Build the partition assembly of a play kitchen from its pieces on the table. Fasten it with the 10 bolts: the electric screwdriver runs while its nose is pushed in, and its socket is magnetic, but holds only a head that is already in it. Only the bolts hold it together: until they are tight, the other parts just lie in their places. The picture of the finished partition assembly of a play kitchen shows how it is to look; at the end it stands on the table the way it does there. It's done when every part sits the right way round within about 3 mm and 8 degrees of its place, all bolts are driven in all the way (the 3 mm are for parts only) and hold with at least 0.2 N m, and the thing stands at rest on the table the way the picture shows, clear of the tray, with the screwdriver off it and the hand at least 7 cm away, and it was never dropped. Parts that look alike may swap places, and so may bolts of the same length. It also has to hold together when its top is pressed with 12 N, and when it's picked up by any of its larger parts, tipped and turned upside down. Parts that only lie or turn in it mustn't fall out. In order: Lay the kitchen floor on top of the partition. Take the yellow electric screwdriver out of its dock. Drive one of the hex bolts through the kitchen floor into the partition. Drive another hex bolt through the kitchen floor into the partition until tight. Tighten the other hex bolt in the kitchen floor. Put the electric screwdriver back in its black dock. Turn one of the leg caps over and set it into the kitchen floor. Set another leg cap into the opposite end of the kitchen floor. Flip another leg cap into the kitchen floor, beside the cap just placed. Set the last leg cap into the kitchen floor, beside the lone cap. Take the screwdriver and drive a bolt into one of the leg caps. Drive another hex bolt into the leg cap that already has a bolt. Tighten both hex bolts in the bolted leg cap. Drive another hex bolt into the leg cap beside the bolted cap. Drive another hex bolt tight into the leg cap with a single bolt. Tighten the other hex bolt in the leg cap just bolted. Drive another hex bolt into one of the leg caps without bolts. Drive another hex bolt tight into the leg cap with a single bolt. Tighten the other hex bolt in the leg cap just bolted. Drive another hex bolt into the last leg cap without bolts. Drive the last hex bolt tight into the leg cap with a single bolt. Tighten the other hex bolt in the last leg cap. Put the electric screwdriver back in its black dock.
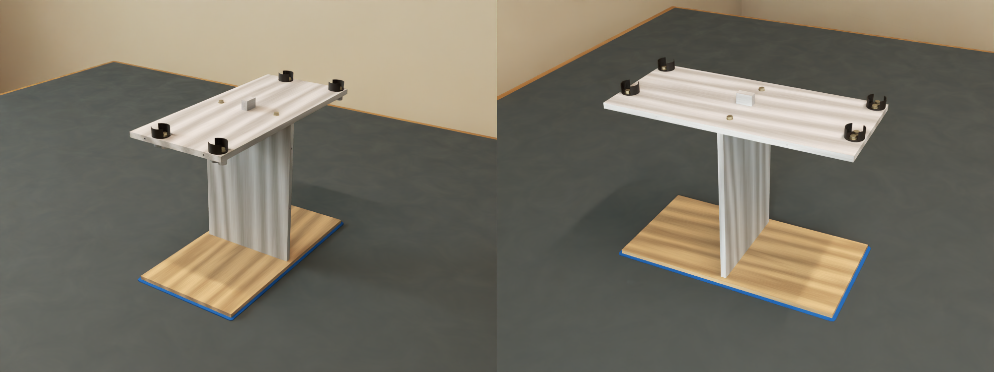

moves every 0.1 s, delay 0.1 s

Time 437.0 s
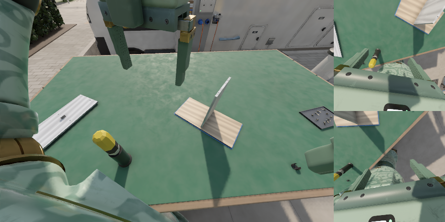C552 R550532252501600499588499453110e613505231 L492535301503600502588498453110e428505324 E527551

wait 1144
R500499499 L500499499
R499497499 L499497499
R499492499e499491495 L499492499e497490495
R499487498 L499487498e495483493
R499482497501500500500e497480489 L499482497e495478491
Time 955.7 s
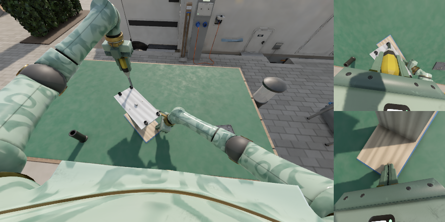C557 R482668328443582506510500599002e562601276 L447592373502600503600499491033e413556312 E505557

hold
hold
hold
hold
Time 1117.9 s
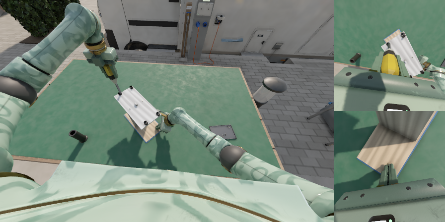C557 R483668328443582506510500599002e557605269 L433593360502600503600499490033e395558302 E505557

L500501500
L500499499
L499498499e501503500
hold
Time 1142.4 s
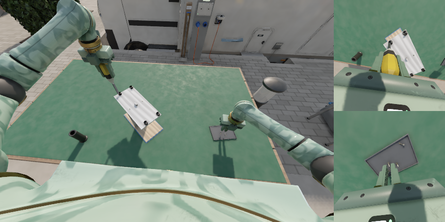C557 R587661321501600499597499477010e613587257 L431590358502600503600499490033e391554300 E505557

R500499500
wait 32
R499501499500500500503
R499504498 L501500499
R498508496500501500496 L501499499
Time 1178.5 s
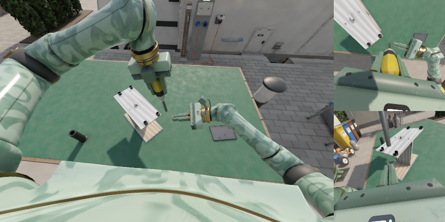C557 R507616316407534509510501599002e601600254 L494577319521598501597479490033e414547314 E505557

L509497494
L503498497
hold
hold
hold
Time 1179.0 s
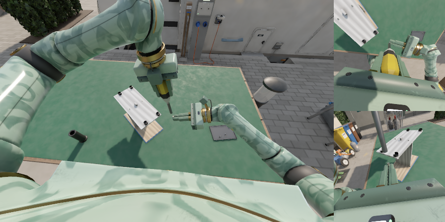C557 R507616316406533510510501599002e601600253 L498576317523597501597478490033e418546315 E505557

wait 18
L501502499
L503506499e503510499
L504511498
L504513497
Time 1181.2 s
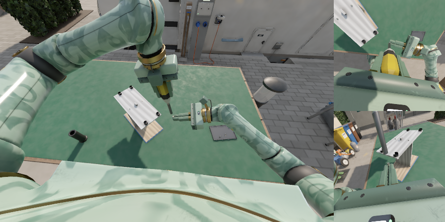C557 R507616317406533510510500599002e601600253 L499579317523597501597478490033e419550315 E505557

L503511497
L502507499
R500499499 L501504500
L501503499
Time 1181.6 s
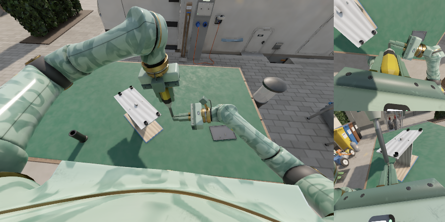C557 R507616317406533510510501599002e601600253 L500584316523597501597478490033e420553314 E505557

L501502499
L501503499
hold
L499503500
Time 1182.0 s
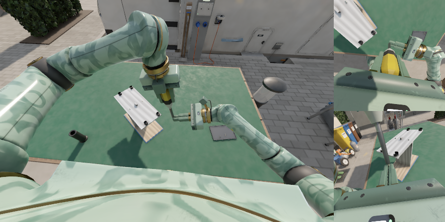C557 R507617316406534510510501599002e601600253 L500585316523597501597478490033e420554314 E505557

L499503500
L500504500
L501504500
L502504500
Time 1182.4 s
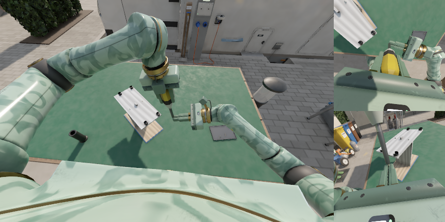C557 R507617317406534510510501599002e601600253 L500585317523597501597477490033e420554314 E505557

L502503499501500500500
L502502499
hold
hold
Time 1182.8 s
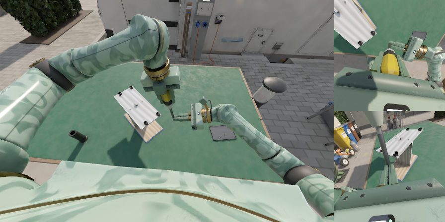C557 R507616317406534510511501599002e601600253 L501586317522597501597478490033e420554314 E505557

hold
L500502499
L499499499
L499497499
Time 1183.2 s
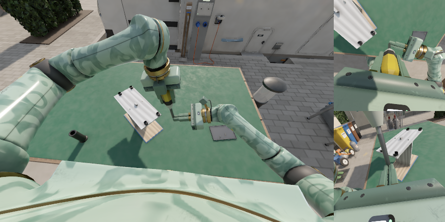C557 R507617317406534510511501599002e601600253 L500586316523597501597478490033e420554314 E505557

L499497500
hold
hold
hold
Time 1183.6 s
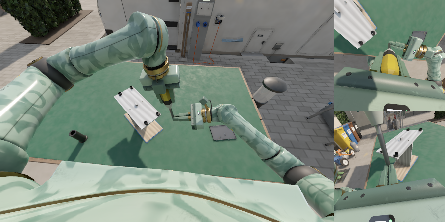C557 R507616317406533510511501599002e601600253 L500585316523597501597477490033e420554314 E505557

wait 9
R500500500500500500515
R500500500500500500508
hold
R500499499
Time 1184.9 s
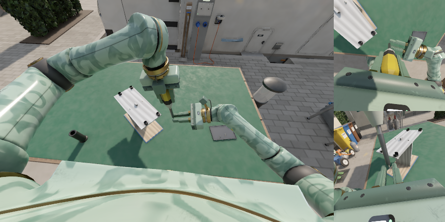C557 R507616317406533510511501599015e601600253 L500585317523597501597477490033e420554314 E505557

R500499499500500500497
hold
R500500499500500500495
hold
R500500499500500500514 L499498500
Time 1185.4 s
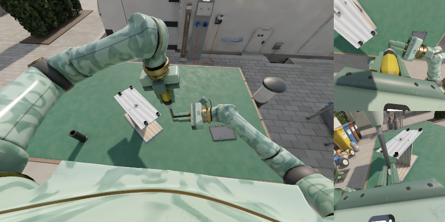C557 R507616317406533510511501599009e601600253 L500585316523597501597477490033e420554314 E505557

L499497500
R500499499500499500495 L499496500
R504497498 L499493500
R510496498500500500500 L498490501500500501500
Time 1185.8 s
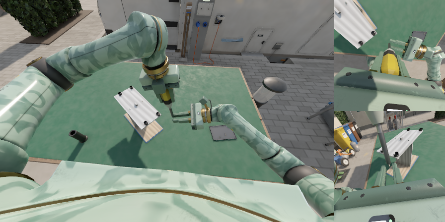C557 R508616316406533509510501600008e602600253 L500584317523597501597477490033e420553314 E505557

R518498498497501498500 L494489506500500503500
R525501498494503496500 L490491511501500506500
R532507499490505492500 L486494518501500509500e501487502
R537515499485507488500 L483499522501500511500
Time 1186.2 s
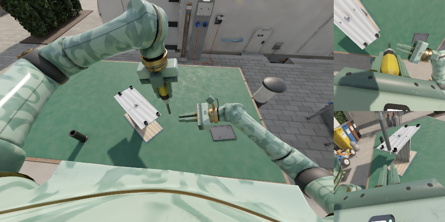C557 R517617316409540510515508599008e609595251 L496581321515599502598485490033e420547315 E505557

R540521500481509485500e522480500 L484503520501500510500
R541524500479511483500 L487506515501500508500
R542526500479513482500 L492506509501500505500
R543527500480515481500 L496504505
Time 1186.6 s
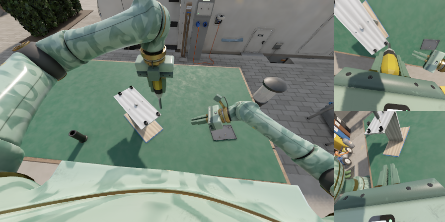C557 R535626316423563509534530589008e618586251 L490583328503600503599497490033e420545316 E505557

R544528501481516481500 L499501501500500501500
R544527503482517481500
R544525503484518481500
R544524502485519481500
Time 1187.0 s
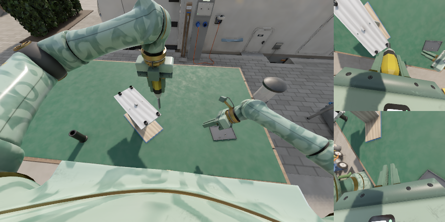C557 R553638317444583506563537568008e622579253 L490584329502600503599498490033e420545316 E505557

R543524501487521481500
R543524501488522481500
R544523501490522480500
R544521501491522480500
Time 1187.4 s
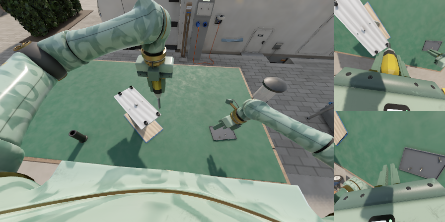C557 R572648318471596504589526538008e623577255 L490584329502600503599498490033e420545316 E505557

R542522501493522481500
R539523501495520482500
R532522500497516485500
R523518500498512490500
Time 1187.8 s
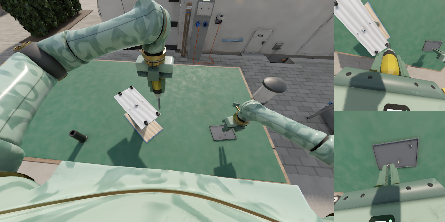C557 R588657318496600501600504509008e621578257 L490584329502600503599498490033e420545316 E505557

R512512500499507494500
R505507500
hold
R500501499500500500500
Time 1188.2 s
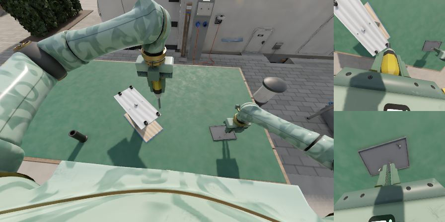C557 R592661318501600500600499502008e620579257 L490584329502600503599498490033e420545316 E505557

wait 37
L500499499
R500502498500501500500 L499502497
R500506496 L498505494
R500511492500502500500 L498507492
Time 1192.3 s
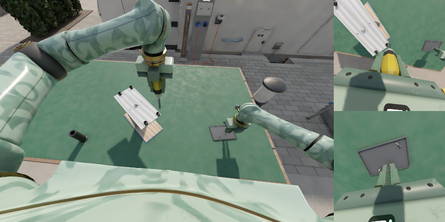C557 R592661318501600500600499502008e620579257 L490584328502600503599498490033e420545316 E505557

R500514491500502500500 L498507491
R501515493500502500500 L499506494
R501513496 L499504497
R501509499 L499502499
